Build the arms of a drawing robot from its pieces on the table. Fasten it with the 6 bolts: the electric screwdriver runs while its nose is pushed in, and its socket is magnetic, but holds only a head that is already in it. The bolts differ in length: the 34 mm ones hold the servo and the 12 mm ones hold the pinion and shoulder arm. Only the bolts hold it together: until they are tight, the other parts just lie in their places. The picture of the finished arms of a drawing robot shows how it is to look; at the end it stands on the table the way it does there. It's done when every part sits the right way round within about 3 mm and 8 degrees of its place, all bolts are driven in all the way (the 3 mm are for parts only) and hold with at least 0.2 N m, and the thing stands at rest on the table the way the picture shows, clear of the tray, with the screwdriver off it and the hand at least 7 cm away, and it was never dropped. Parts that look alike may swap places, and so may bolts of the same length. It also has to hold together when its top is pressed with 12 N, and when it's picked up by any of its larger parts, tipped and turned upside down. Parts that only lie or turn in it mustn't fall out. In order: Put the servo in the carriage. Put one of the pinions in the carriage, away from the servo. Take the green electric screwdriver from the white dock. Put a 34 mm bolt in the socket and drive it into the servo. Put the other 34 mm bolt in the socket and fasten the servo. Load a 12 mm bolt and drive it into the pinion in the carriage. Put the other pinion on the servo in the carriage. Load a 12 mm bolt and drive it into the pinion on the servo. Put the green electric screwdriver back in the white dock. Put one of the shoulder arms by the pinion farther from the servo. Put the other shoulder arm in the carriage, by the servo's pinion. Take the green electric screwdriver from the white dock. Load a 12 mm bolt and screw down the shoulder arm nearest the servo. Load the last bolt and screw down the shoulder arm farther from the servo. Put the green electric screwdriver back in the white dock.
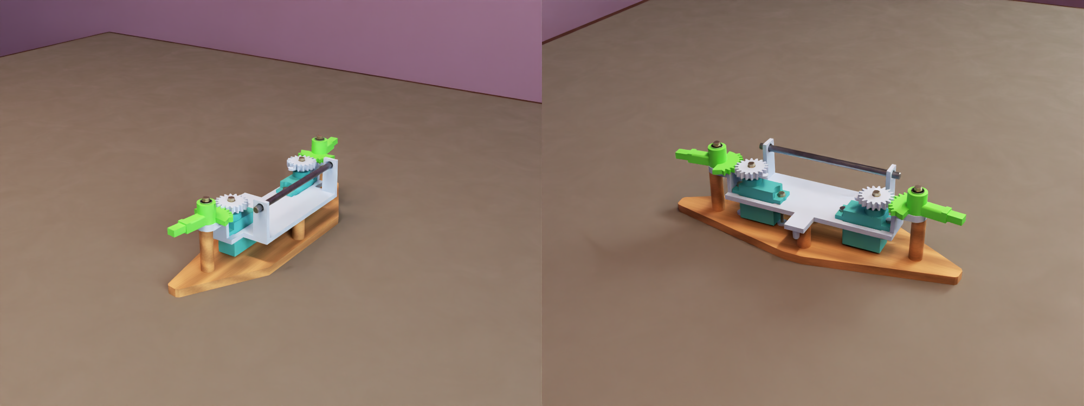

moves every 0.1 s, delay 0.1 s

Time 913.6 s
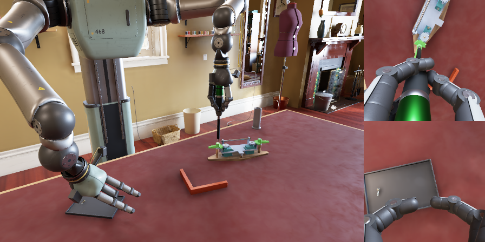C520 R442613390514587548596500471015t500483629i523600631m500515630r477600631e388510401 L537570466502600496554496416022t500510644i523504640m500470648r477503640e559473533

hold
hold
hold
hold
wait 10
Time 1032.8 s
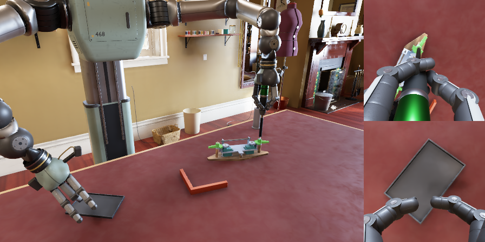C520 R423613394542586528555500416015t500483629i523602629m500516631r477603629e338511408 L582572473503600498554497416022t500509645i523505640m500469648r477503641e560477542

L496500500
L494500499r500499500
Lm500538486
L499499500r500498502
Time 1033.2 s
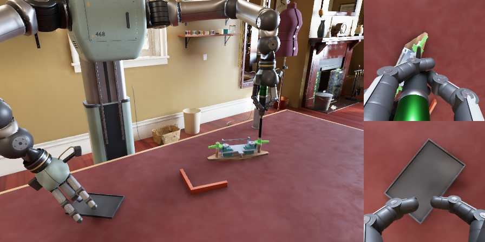C520 R423613394542586528555500416015t500483629i523602629m500516631r477603629e338511408 L581573473504600498554496416022t500509645i523505640m500469648r477503641e560477541

L502499500m500537486r500502499
L504499500
L502500500
Lm500538486r500499501
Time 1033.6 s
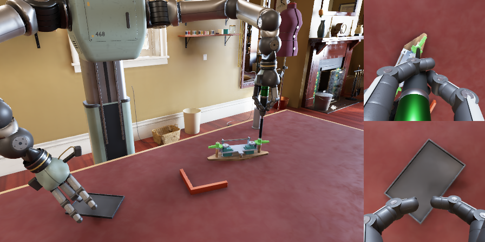C520 R423613394542586528555500416015t500483629i523602629m500516631r477603629e338511408 L582573472503600498554497416022t500509645i523505640m500469648r477504640e560477540

L497499502r500501500
L497499502m500537486
hold
Lm500538486r500498501
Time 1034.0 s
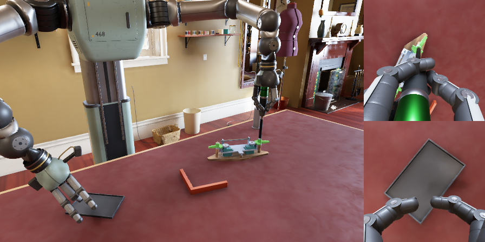C520 R423613394542586528555500416015t500483629i523602629m500516631r477603629e338511408 L581574473503600498554497416022t500509645i523505640m500469648r477503641e560477541

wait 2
Lr500502499
L499500501m500537486
L499503501
L499504501m500538486r500499501
L499505501r500498501
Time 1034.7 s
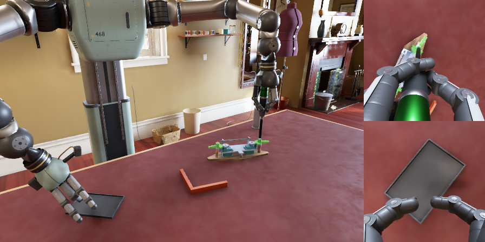C520 R423613394542586528555500416015t500483629i523602629m500516631r477603629e338511408 L581574473504600498554497416022t500509644i523505640m500469648r477504641e560477541

hold
L499504502r500499500
L499505502t500476486m500537487r500502499
L499505502
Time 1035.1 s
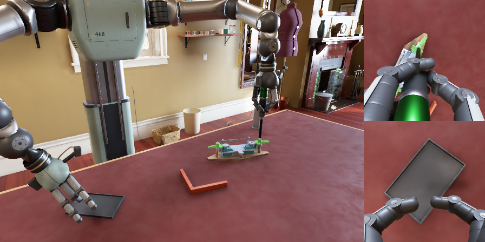C520 R423613394542586528555500416015t500483629i523602629m500516631r477603629e339511408 L581575473504600498554497416022t500509644i523505640m500469648r477503641e560478540

L499505502r500502499
Lt500475485m500538486r500499501
L499505502r500498501
L499506502
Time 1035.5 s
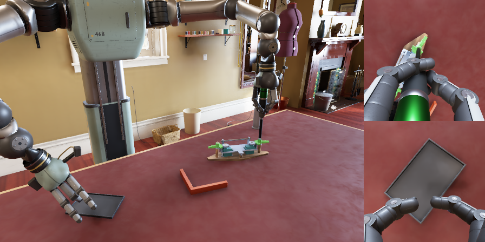C520 R423613394542586528555500416015t500483629i523602629m500516631r477603629e339511408 L581575473504600498554497416022t500509644i523505640m500469648r477503641e560478540

Lr500499500
Lt500476486r500502498
L500506502
hold
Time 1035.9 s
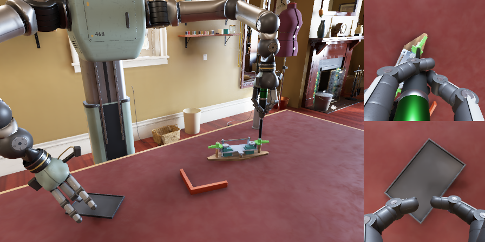C520 R423613394542586528555500416015t500483629i523602629m500516631r477603629e339511408 L581575473504600498554497416022t500509644i523505640m500469648r477504640e560478540

Lr500499502
L499506502r500498502
Lt500476485
Lt500476486r500502498
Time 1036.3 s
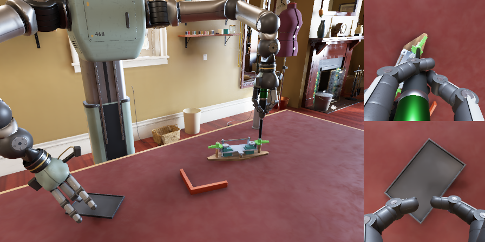C520 R423613394542586528555500416015t500483629i523602629m500516631r477603629e339511408 L581575472504600498554497416022t500509644i523505640m500469648r477503642e560478540

hold
L499506502r500500499
Lr500498502
Lr500498502
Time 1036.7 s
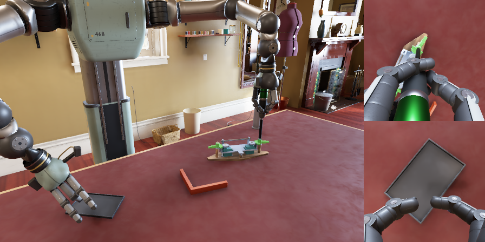C520 R423613394542586528555500416015t500483629i523602629m500516631r477603629e339511408 L581575472504600498554497416022t500508644i523505640m500469648r477503641e560478540

Lr500502499
L499506502
hold
L499506503r500498501
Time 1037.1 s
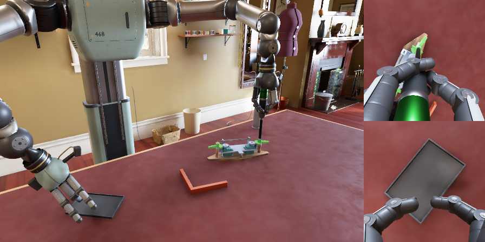C520 R423613394542586528555500416015t500483629i523602629m500516631r477603629e339511408 L581576472504600498554497416022t500508644i523505640m500469648r477504640e560478540

hold
hold
L499506502r500502499
L499507502
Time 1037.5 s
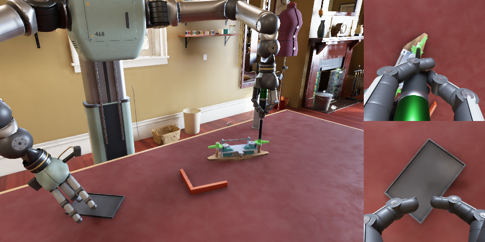C520 R423613394542586528555500416015t500483629i523602629m500516631r477603629e339511408 L581576473504600498554496416022t500508644i523505640m500469648r477503641e560478540

hold
L499506502r500499501
Lr500498501
hold
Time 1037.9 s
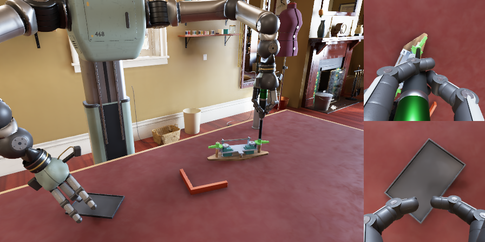C520 R423613394542586528555500416015t500483629i523602629m500516631r477603629e339511408 L581576472504600498554497416022t500508644i523505640m500469648r477503641e560478540

Lr500499500
L499506503r500502498
hold
Lr500502499
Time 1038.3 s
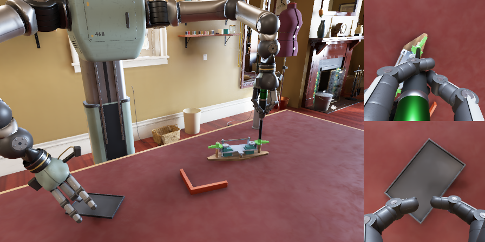C520 R423613394542586528555500416015t500483629i523602629m500516631r477603629e339511408 L581576473504600498554496416022t500508644i523505640m500469648r477504640e560478540

L499507502r500499502
Lr500498502
hold
Lr500500499
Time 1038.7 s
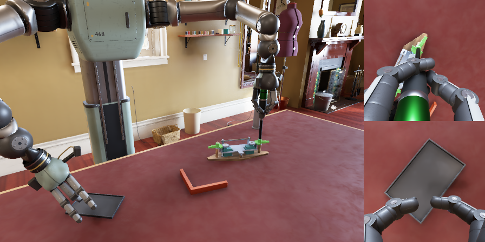C520 R423613394542586528555500416015t500483629i523602629m500516631r477603629e339511408 L581576472504600498555496416022t500509644i523505640m500469648r477503642e560478540

Lm500538487r500503498
Lm500538486r500501500
Lr500500501
Lr500499501
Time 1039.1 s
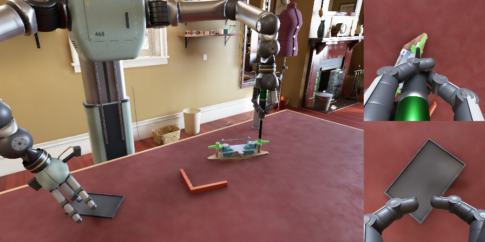C520 R423613394542586528555500416015t500483629i523602629m500516631r477603629e339511408 L581576472504600498554496416022t500508644i523505640m500469648r477503641e560478540

hold
hold
hold
hold
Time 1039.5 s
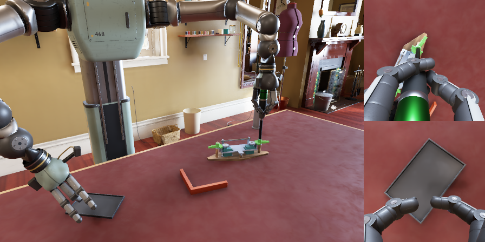C520 R423613394542586528555500416015t500483629i523602629m500516631r477603629e339511408 L581576472504600498554496416022t500508644i523505640m500469648r477503642e560478540

hold
hold
L500507503
hold
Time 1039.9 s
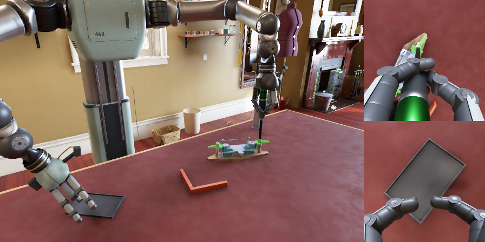C520 R423613394542586528555500416015t500483629i523602629m500516631r477603629e339511408 L581576472504600498554496416022t500508644i523505640m500468648r477503642e560478540

hold
hold
hold
hold
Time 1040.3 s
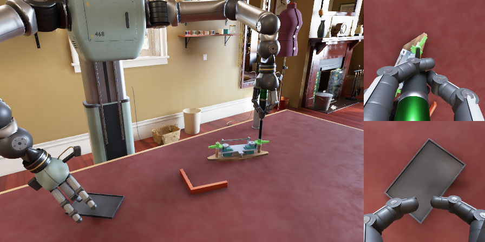C520 R423613394542586528555500416015t500483629i523602629m500516631r477603629e339511408 L581576472504600498554496416022t500508644i523505640m500468648r477503642e560478540

hold
hold
hold
hold
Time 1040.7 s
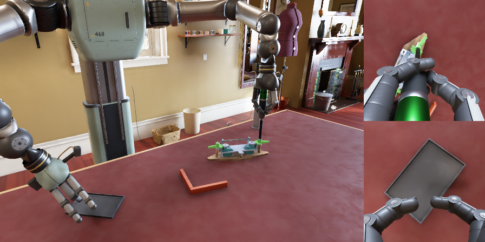C520 R423613394542586528555500416015t500483629i523602629m500516631r477603629e339511408 L581576472504600498554496416022t500508644i523505640m500468648r477503642e560478540

Le498559508
Re502501499
Lt500473482m500535491r500502498e498542507
Lr500503498
